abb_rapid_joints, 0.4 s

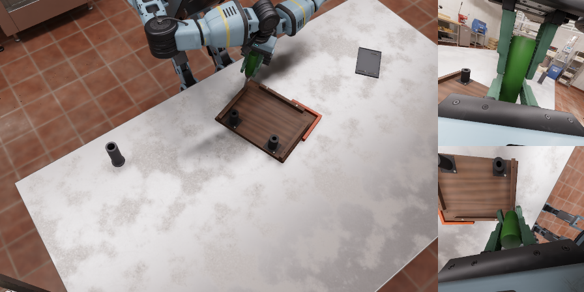R joints 131 22 -92 97 -76 96 -49, 476 -79 973, -9 -6 -99, -83 -54 11, 33. L joints 96 29 -97 117 -35 -33 -72, 481 -95 938, 53 -85 0, -85 -52 11, 33. Torso joints 374. Base. Camera 1117 -696 1961, -39 29 -88, 59 81 1
T_ROB_R: MoveAbsJ [130.6,22.5,-91.6,96.7,-76.1,96.3,-48.6], vmax, fine, tool0;
T_ROB_R: g_MoveTo 33.1;
T_ROB_L: MoveAbsJ [96.5,29.0,-96.6,117.0,-35.5,-33.0,-72.5], vmax, fine, tool0;
T_ROB_L: g_MoveTo 33.0;
Set_torso [373.9];
Set_base [0.0,0.0,0.0];

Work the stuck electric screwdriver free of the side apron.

T_ROB_R: MoveAbsJ [130.4,24.0,-91.1,98.9,-77.2,94.4,-47.6], vmax, fine, tool0;
T_ROB_R: g_MoveTo 0.1;
T_ROB_L: MoveAbsJ [97.7,28.6,-97.4,117.2,-33.7,-34.7,-73.8], vmax, fine, tool0;
T_ROB_L: g_MoveTo 0.0;
Set_base [-0.1,0.0,0.0];
